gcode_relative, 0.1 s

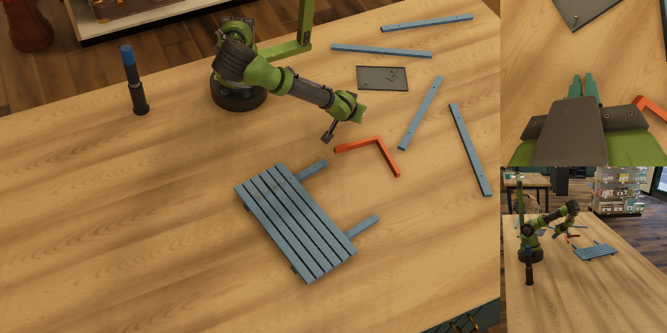R 217 244 27, -42 47 -77, 74 67 0, 11. Camera 1026 -385 1171, -53 22 -82, 38 92 -1

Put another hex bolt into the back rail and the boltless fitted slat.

G91 G1 X0.7 Y-0.8 Z-1.8 A0.1 B0.1 C0.3 S10.7
